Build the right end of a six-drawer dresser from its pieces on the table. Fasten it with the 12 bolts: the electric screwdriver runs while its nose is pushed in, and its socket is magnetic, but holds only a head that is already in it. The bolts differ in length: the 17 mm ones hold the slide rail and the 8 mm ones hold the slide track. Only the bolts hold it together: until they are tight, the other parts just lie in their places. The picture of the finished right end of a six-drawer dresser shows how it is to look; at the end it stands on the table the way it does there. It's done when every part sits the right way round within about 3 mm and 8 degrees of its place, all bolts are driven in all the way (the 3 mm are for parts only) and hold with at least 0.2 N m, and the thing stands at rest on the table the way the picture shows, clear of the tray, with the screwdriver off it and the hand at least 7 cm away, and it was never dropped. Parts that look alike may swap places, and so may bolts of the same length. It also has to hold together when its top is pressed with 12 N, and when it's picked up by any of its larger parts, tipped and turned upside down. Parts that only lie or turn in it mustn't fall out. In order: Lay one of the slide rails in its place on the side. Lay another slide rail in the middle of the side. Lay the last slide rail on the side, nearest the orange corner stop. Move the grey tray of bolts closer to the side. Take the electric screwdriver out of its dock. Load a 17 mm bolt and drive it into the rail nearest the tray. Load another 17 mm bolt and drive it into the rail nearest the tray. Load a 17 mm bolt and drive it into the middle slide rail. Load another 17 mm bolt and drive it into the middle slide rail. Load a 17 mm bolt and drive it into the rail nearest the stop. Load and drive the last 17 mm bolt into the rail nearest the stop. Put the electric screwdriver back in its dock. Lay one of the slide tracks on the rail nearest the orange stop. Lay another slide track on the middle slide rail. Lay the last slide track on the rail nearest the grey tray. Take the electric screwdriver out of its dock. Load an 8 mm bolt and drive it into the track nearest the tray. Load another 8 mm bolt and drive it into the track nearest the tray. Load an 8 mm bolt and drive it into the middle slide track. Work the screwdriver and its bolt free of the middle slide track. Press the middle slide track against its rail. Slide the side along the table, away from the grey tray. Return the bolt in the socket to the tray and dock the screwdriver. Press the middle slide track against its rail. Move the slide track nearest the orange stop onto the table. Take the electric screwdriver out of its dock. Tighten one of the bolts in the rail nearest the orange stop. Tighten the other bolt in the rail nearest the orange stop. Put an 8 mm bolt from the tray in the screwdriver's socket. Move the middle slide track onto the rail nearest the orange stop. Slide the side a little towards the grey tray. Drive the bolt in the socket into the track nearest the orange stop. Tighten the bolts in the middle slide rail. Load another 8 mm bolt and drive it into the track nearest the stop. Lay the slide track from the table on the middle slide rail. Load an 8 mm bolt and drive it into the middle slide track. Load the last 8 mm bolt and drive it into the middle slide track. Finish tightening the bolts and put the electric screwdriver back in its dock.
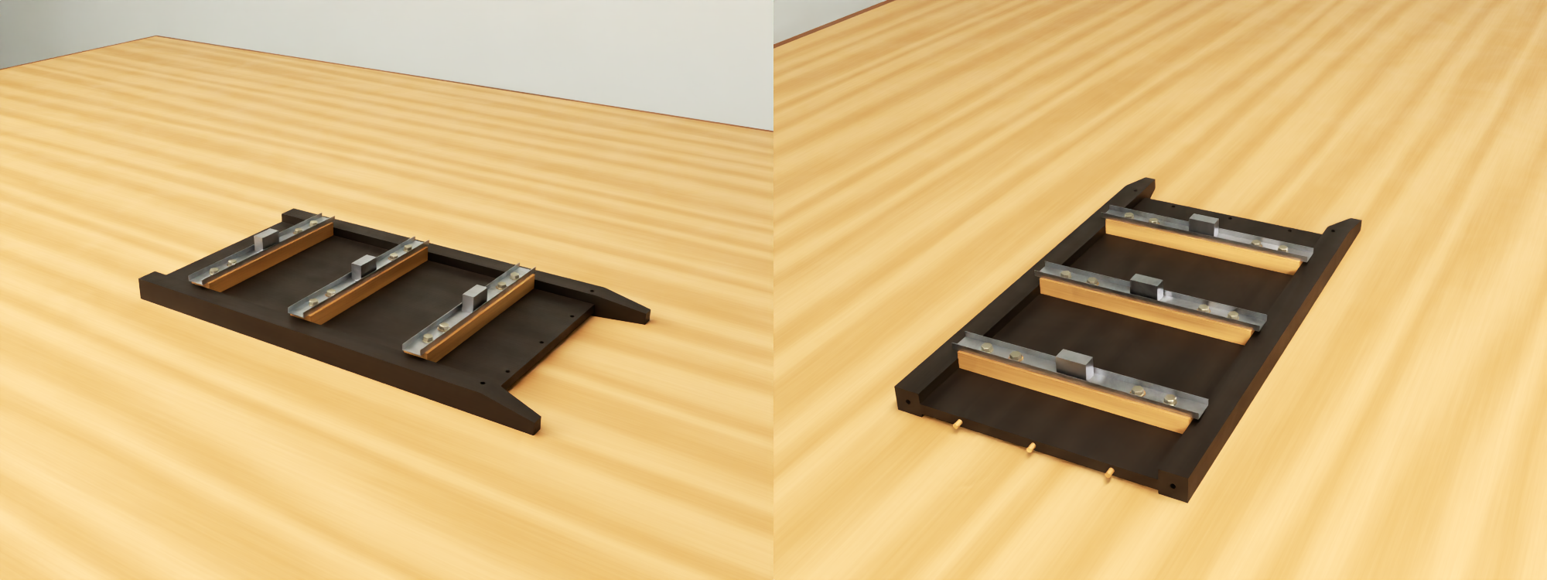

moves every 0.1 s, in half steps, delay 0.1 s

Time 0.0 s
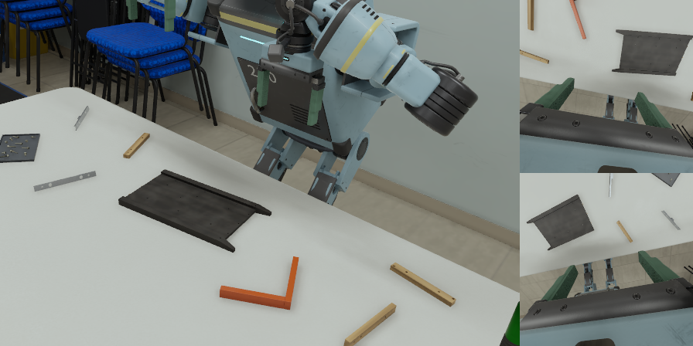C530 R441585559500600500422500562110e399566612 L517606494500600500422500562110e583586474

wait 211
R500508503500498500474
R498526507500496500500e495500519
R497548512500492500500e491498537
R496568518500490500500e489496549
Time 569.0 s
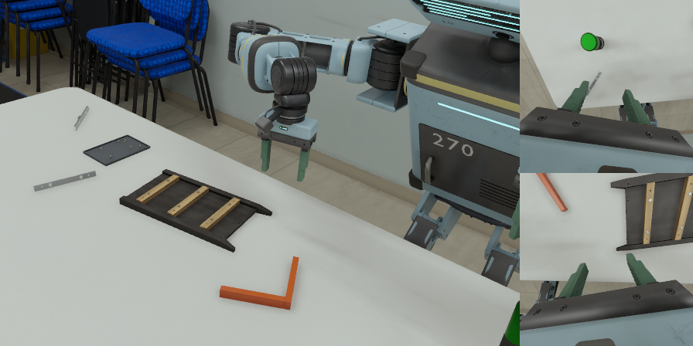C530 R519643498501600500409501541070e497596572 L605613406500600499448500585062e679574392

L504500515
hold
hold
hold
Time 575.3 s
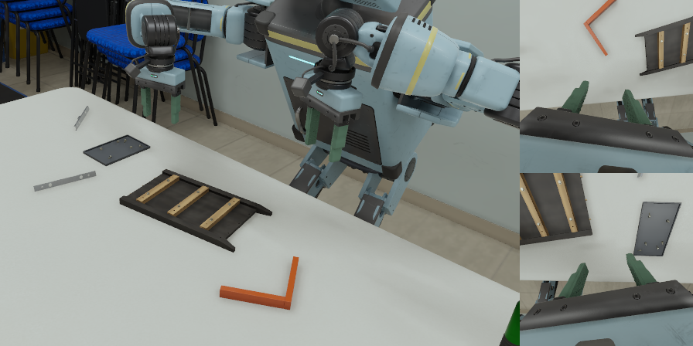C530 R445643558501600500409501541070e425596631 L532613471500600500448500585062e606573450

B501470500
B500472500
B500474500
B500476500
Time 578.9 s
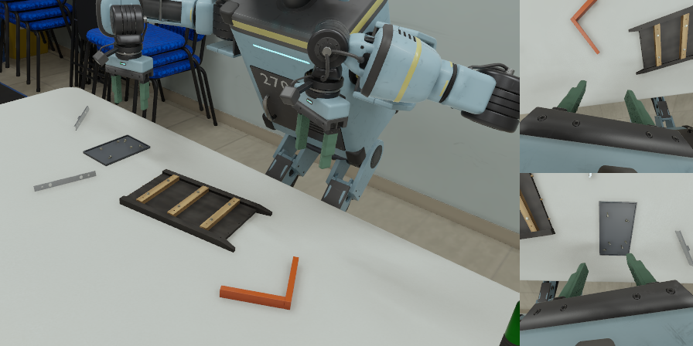C530 R424643574501600500409501541070e403596648 L533621475500600500452500587070e608582470

L589534455499506498500
L586534454499506498500
L583534454
L582534452500504500500
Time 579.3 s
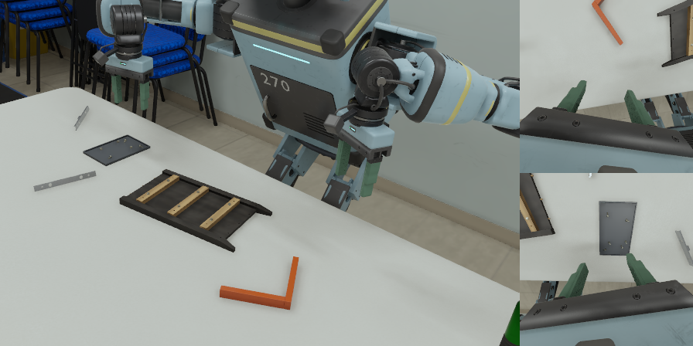C530 R424643574501600500409501541070e403596648 L551628465500600500456500590070e626590478

L582532452500506500500
L583532454499506498500
L585534450499504498500
L586536447500504500500
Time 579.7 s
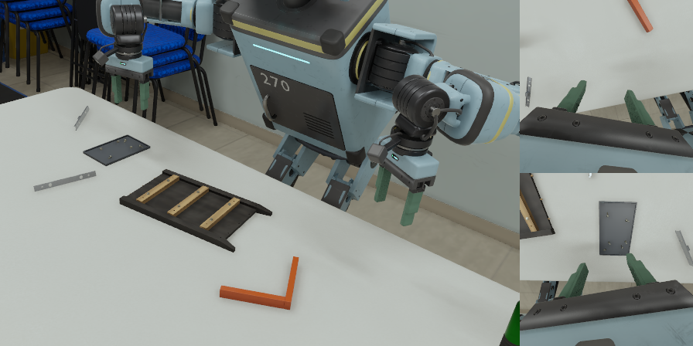C530 R424643574501600500409501541070e403596648 L570635455500600500459500591070e638594487

L586534447500506500500
L586532447499506498500e524514527
L587532446499506498500
L590534449
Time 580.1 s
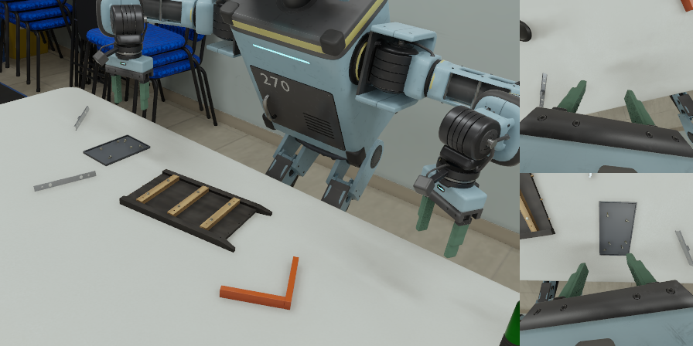C530 R424643574501600500409501541070e403596648 L588643444500600500463500593070e645597495

L587534449500504500500
L587536449499506498500
L585536450499506498500
L585534453500506500500
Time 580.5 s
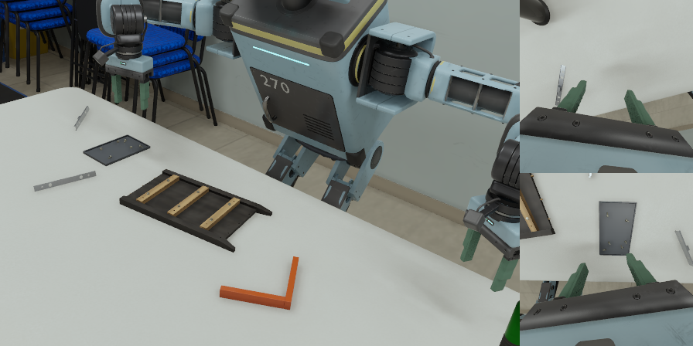C530 R424643574501600500409501541070e403597648 L607650432500600501467499594070e648597498

L583532454498506501500
L582532452497504500500
L579532452499504498500
L574530454499504498500
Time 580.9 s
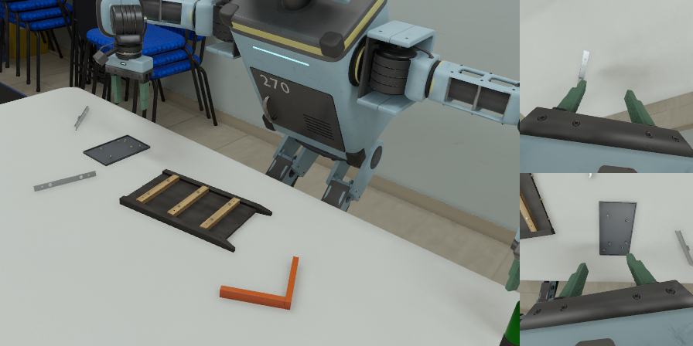C530 R424643574501600500409501541070e403597648 L626658423500600501470499595070e647597496

L561522461499504498500
L546514471499504498500
L525506483
hold
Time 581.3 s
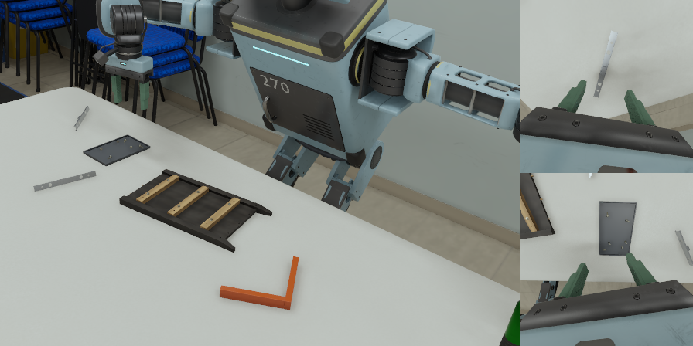C530 R424643574501600500409501541070e403597648 L640663414500600501473499596070e642598491

hold
hold
L500500500
hold
